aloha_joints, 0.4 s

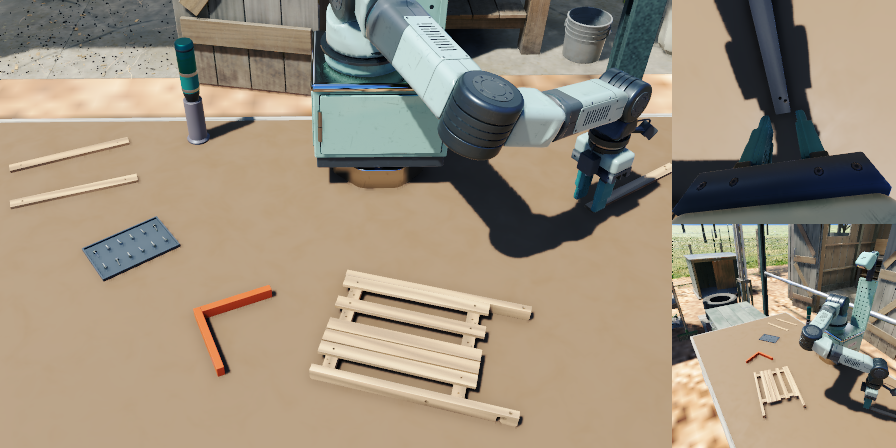R joints -19 96 75 107 79 -78 6, 166 391 33, 0 0 -100, 85 53 0, 33. Camera 1209 -91 915, -74 0 -67, 1 100 0
[-0.327, 1.684, 1.316, 1.874, 1.383, -1.368, 0.105, 0.35]

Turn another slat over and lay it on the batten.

[-0.328, 1.699, 1.293, 1.864, 1.363, -1.349, 0.105, 0.29]
